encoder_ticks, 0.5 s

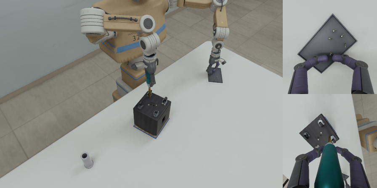R joints 138 27 -120 112 -68 35 16, 362 -217 297, 1 1 -100, -91 41 -1, 25, tips 0 -22 146, 0 20 146. L joints 91 46 -122 95 -53 -8 -137, 406 360 18, 12 0 -99, -7 -100 0, 11, tips 0 14 130, 0 -13 131. Torso joints 493. Base. Camera 875 -719 1038, -49 43 -76, 67 74 -2
3615,2351,688,3322,1277,2442,2226,25,0,-22,146,0,20,146,3085,2577,657,3126,1447,1962,489,11,0,14,130,0,-13,131,493,0,0,2048

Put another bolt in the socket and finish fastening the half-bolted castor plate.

3608,2353,686,3324,1281,2436,2227,11,0,5,134,0,-17,125,3085,2576,657,3125,1447,1963,488,10,0,14,130,0,-13,131,493,0,0,2048
